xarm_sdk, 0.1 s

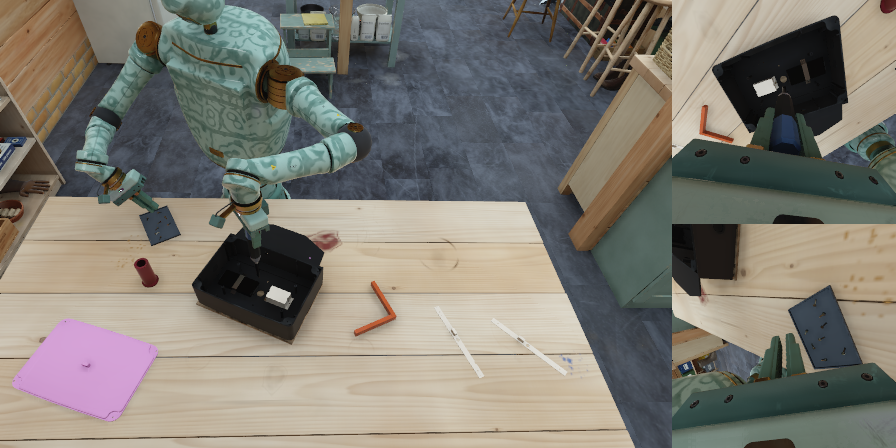R 424 -42 111, -24 55 -80, 58 -58 -57, 7. L 460 388 266, 0 -1 -100, -45 -89 0, 27. Base. Camera 946 849 1083, -59 -28 -76, -48 88 4
right.set_servo_cartesian([423.7, -41.7, 110.6, -144.6, -10.2, 37.9])
right.set_gripper_position(57)
left.set_servo_cartesian([459.9, 388.2, 266.0, 179.8, -0.4, -26.7])
left.set_gripper_position(210)
base.move(0.0, 0.0, 0.0)

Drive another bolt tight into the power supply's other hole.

right.set_servo_cartesian([412.5, -50.6, 104.6, -151.9, -17.6, 57.7])
right.set_gripper_position(67)
left.set_servo_cartesian([456.5, 436.5, 257.4, 179.7, -0.3, -20.7])
left.set_gripper_position(3)
